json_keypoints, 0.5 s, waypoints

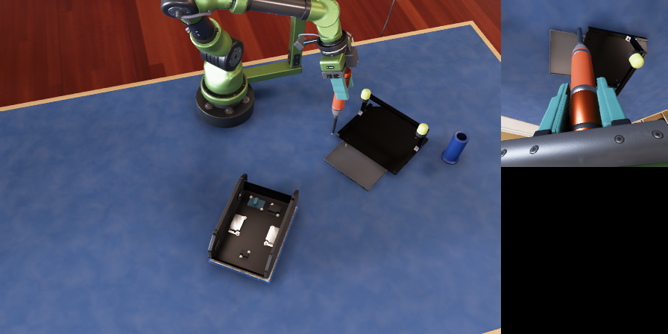R 206 261 211, 21 28 -94, -82 58 -1, 34. Camera 962 -178 1086, -55 15 -82, 26 97 0
{"arm": {"points": [180.6, 227.4, 323.0, 228.2, 245.0, 210.9, 183.8, 276.6, 210.2]}}

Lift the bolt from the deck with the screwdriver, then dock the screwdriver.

{"arm": {"points": [184.8, 237.2, 400.2, 228.3, 257.8, 288.0, 192.1, 283.6, 287.5]}}
